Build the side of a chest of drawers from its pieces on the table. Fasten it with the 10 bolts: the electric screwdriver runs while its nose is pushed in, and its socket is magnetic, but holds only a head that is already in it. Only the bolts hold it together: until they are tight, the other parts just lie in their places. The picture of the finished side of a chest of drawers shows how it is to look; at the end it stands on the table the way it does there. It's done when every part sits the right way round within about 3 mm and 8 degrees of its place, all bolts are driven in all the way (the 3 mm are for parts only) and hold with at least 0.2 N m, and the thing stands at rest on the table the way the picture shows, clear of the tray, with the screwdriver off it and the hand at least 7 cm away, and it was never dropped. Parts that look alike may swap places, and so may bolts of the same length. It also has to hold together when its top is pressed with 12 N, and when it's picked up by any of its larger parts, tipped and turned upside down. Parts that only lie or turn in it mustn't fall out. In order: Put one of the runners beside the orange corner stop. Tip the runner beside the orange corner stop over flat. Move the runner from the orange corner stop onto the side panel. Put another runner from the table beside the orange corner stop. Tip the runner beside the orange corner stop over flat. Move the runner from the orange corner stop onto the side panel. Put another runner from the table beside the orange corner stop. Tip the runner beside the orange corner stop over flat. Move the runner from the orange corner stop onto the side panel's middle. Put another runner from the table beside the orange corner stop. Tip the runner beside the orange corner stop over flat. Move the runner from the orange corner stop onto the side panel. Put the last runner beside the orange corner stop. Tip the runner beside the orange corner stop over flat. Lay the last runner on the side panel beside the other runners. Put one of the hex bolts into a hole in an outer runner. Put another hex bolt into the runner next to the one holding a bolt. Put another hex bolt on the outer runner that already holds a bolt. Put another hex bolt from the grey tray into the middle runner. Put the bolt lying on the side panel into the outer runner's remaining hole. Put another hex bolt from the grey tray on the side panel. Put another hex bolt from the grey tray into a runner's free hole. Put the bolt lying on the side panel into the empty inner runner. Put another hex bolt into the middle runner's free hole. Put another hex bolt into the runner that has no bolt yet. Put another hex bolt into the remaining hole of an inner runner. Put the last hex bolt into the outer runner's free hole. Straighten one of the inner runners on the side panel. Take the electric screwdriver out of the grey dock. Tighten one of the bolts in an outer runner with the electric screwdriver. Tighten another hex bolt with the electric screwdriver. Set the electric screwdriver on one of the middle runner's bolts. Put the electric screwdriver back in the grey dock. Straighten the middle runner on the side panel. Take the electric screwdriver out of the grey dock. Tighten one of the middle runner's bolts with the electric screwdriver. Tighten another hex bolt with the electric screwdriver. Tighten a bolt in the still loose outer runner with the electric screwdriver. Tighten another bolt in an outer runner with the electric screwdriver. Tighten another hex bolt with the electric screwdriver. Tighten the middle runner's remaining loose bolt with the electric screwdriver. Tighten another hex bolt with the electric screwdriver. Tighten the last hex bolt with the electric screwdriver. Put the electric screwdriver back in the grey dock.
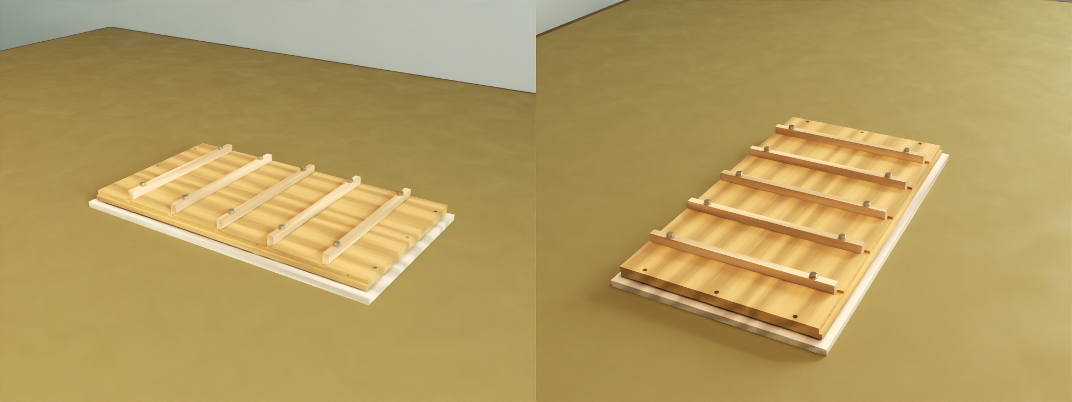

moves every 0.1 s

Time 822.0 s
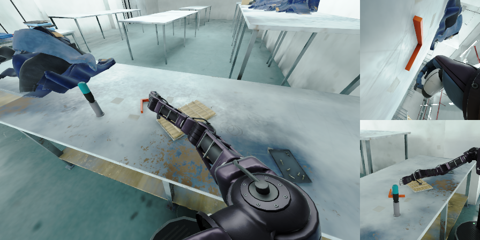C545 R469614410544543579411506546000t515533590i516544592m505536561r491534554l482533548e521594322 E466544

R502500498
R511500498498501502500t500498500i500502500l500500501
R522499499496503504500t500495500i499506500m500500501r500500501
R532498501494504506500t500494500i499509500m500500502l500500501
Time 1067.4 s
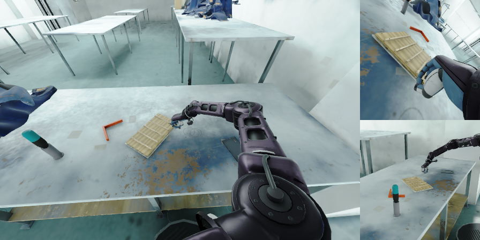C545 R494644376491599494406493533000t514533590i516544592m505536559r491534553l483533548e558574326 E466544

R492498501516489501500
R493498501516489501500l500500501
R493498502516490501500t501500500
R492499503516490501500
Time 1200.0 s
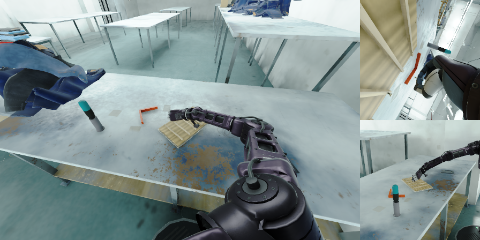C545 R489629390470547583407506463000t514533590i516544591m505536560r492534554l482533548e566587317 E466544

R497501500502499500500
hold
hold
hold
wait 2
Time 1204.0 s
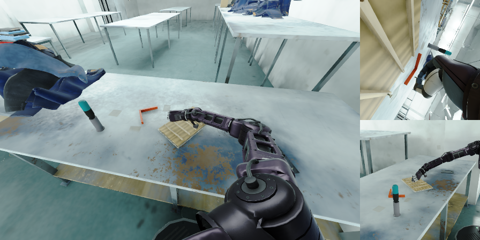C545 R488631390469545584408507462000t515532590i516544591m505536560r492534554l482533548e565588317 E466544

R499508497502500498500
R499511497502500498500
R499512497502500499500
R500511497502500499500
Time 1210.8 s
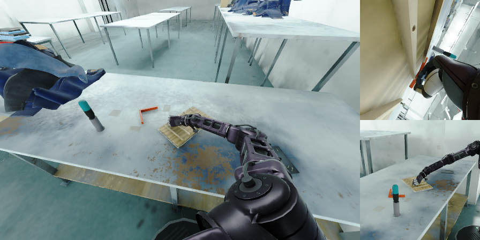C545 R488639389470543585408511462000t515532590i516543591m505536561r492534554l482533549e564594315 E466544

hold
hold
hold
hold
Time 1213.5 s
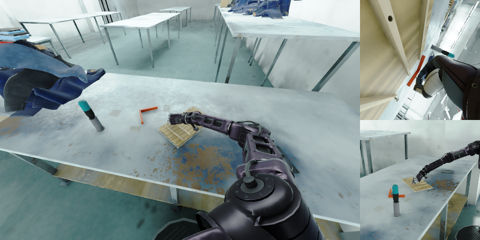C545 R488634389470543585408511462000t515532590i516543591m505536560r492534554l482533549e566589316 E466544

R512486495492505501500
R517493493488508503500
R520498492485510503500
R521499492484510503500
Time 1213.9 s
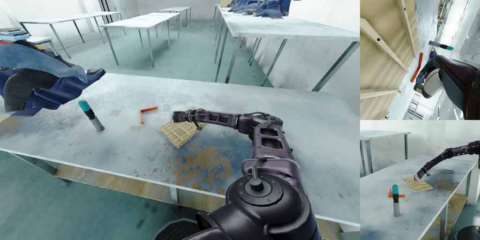C545 R494631387476553581405504470000t515532590i516543591m505536560r492534554l482533549e571579317 E466544

R522499491484510503500
R523499491484510503500
R522498491484510503500
R522498491484511503500
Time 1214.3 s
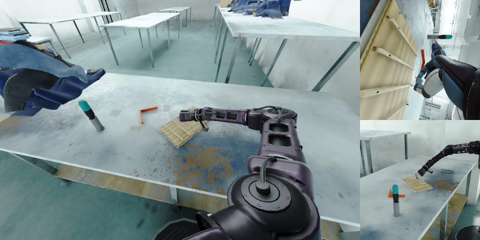C545 R504631383485570570401494484000t515532590i516543591m505536560r492534554l482533549e577571316 E466544

R521498491485511502500
R522499492484510502500
R522499492484510503500
R522498491484510503500
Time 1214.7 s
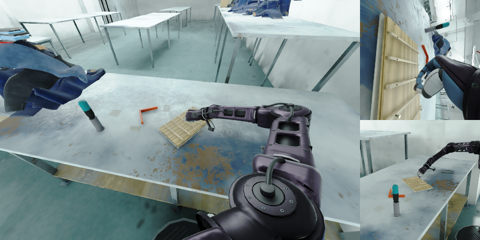C545 R515632379492585551401488504000t515532590i516543591m505536560r492534554l482533549e581567313 E466544

R523498491485510503500t500501500
R524499492484511503500
R523500492484511503500
R523501492484510502500
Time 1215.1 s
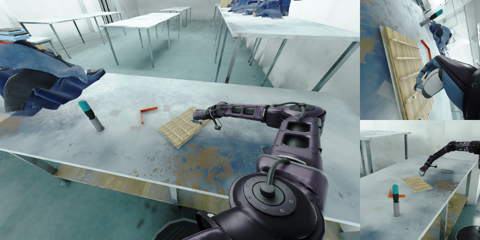C545 R524632376494594534403487520000t515533590i516543591m505536560r492534554l482533549e585564310 E466544

R523501492485510502500
R523499493485510503500
R524499493484511503500
R524499492484511503500
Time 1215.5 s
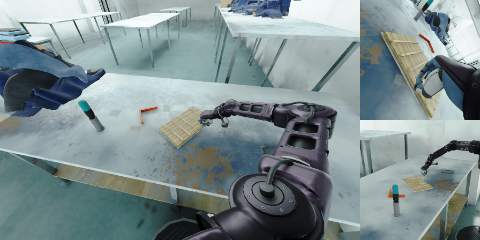C545 R536632372493599510409490539000t515533590i516543591m505536560r492534554l482533549e588562307 E466544

R524499492484510502500
R525500492484510503500
R522502493486510503500
R519505494488508502500
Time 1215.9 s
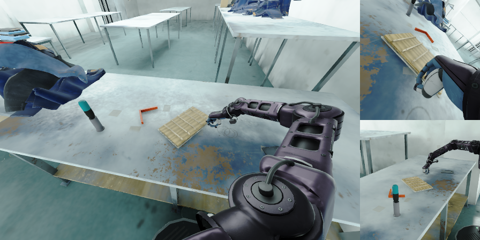C545 R546633368489599490416496554000t515533590i516543591m505536560r492534554l482533549e589561306 E466544

R512510496491505501500
R505516498495503500500
R501520500
R499521500
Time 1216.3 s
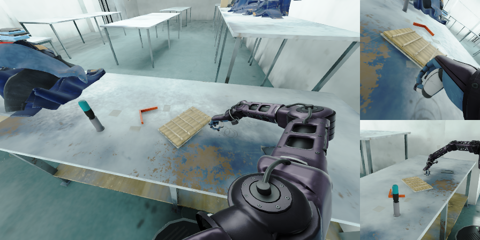C545 R549639367487597482419500558000t515533590i516543591m505536560r492534554l482533549e588564307 E466544

R499519499
R499518498
R500514499
R499509499
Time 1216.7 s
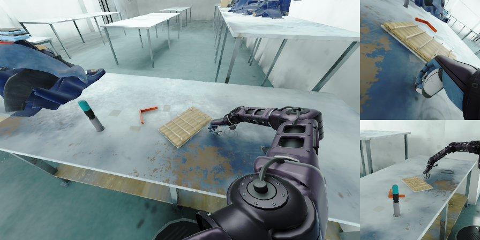C545 R549647367487597482419500558000t515533590i516543591m505536560r492534554l482533549e585567309 E466544

R500504500
hold
hold
hold
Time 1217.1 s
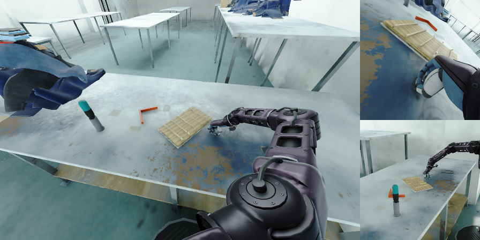C545 R550648367488598482419500558000t515533590i516543591m505536560r492534554l482533549e585568310 E466544

hold
R499499499
hold
Rt500499500i500501500
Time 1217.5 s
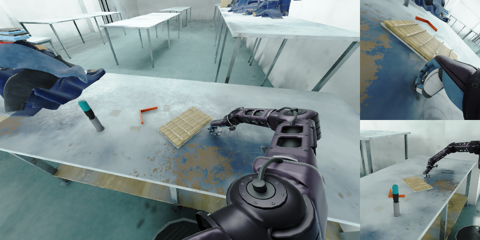C545 R549648367488598482419500558000t515533590i516543591m505536560r492534554l482533549e585568310 E466544

Rt500497500i500503500
Rt500495500i499505500
Rt500495500i499507500m500500501r500500501l500500501
Ri499506500m500500502
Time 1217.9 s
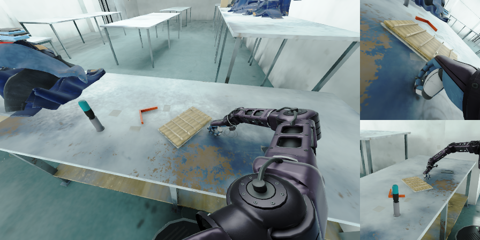C545 R549648367488598482419500558001t515528590i515549591m505536560r492534554l482533549e585568310 E466544

Rr500500501
Rr500500501
Rm500500501
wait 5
R499498500
R500495500
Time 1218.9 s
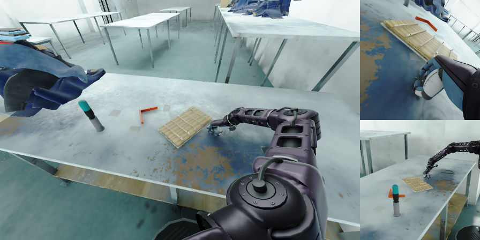C545 R549648367488598482419500558005t515527590i515552591m505536562r492534555l482533549e585568310 E466544

R502492502t500502500i500499500
R504491504t500508497i501493497m500500498r500500499l501500499
R507491507t501514493i502488493m500500497r500500497l500500498
R509491508t502516491i503486491l500500498
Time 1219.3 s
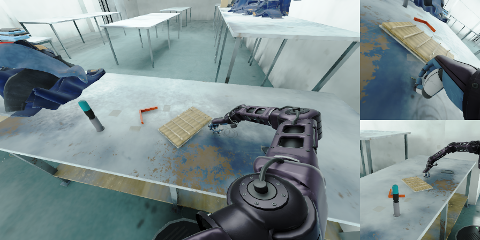C545 R551644369488598482419500558000t515534587i516546588m505536560r492534554l482533549e585567310 E466544

R507493507t500495503i499505504m500500502r500500501l500500501
R504497503m500500502r500500502l500499502
Rm500500502l500500501
Rr500500501l500500501
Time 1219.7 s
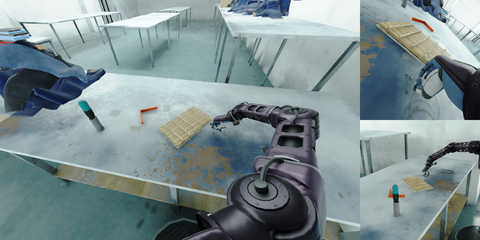C545 R554643371488598482419500558000t515530590i515550592m505536562r492534555l482533549e584567310 E466544

hold
Rt500499500
R499499499
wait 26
R498500499
R496502497500501500500
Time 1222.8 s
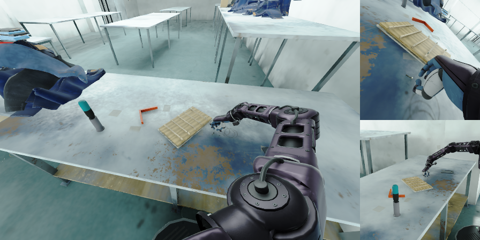C545 R553643371488598482419500558002t515529590i515550592m505536562r492534555l482533550e584567310 E466544

R494504495500502500500
R494505493500503500500
R493505493500503500500
R493505493500503500500
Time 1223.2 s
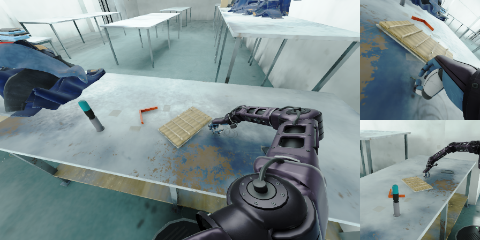C545 R551645369487598482421501562002t515529590i515550592m505536562r492534555l482533550e585567309 E466544

R494505494
R496505496500501500500
R498504498
R499504500
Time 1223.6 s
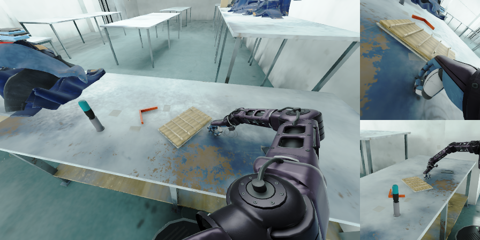C545 R550647367486597482422501563002t515529590i515550592m505536562r492534555l482533550e586567309 E466544

hold
R499501500
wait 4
Rt499500501
hold
Rt499504500i500495500
Rt500504500
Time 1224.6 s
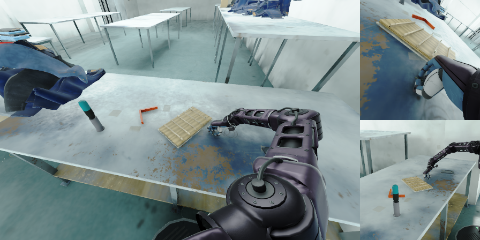C545 R550648368486597482422500563001t515529590i515550592m505536562r492534555l482533550e585568309 E466544

Rt500504500i501495500
Rt500503500i501495499
R499501499
Rt500499499i500499499
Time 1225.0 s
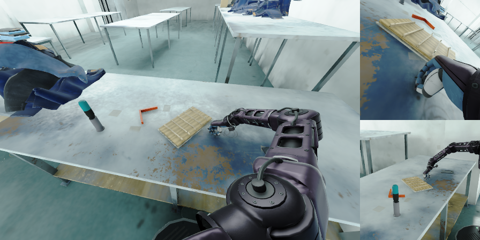C545 R550648368486597482422500563000t515533590i516544592m505536562r492534555l482533550e585568309 E466544

Rt500500499i500499499m500501498r500500498l500500498
Rm500500498
Rt500502500i500498500m500500497r500500497
Rl500501498
Rm500500498
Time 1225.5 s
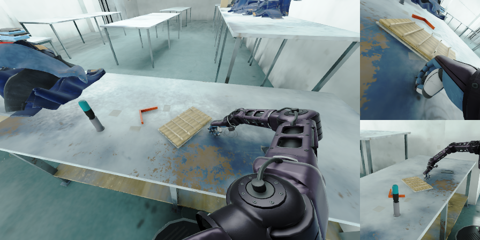C545 R550648368486597482422500563000t514533590i516544591m506536559r492534552l482534547e585568309 E466544

Rr500501499
R500500500
R500497500i500499500
R499494500t500501500
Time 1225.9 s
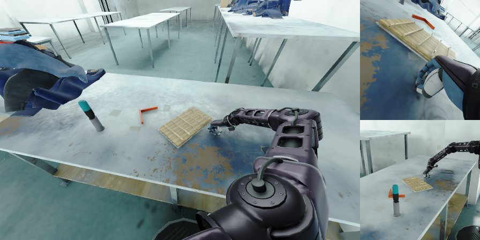C545 R550648368486597482422501563000t514533590i516544592m506536558r492535551l482534547e585568309 E466544

R500489499
R499484499i500498499
R498480499t501502499
R498477500m500500501
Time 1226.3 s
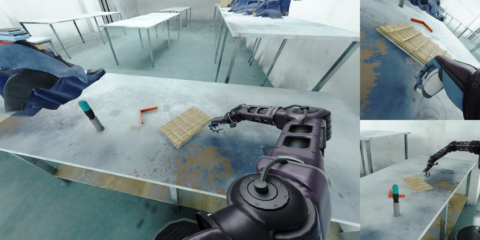C545 R550641368487598483422500563000t515533590i516544592m506536558r492535551l482534547e587564308 E466544

R499475499r500500501
R500476499l500499501
R500479499
R500485499
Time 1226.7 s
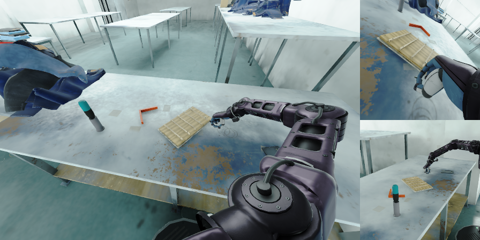C545 R550632368487598482422500563000t515533590i516544592m506536559r492535552l482533547e590560305 E466544

R500493499
hold
R499499499
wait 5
Rt500502499
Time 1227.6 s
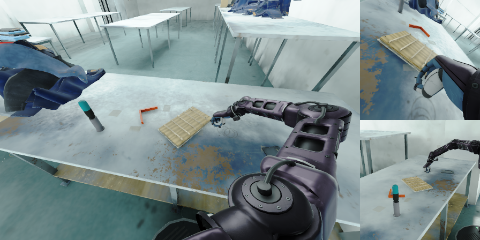C545 R550631367486597482422500563000t515533590i516544592m506536559r492535552l482533547e591560304 E466544

hold
hold
hold
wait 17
B499498494
